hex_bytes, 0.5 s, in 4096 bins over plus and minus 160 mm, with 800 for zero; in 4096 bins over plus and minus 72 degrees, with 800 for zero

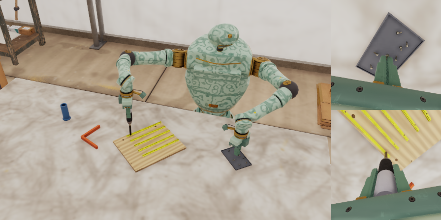R -192 1071 1344, 1 100 0, 3 0 -100, 31. L 369 1196 1179, -1 100 -1, 73 1 69, 2. Base. Camera 1240, 0 61 79, 100 0 0

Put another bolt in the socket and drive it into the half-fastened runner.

802807819800800800CFCB525EC71F887983746FF0800800800
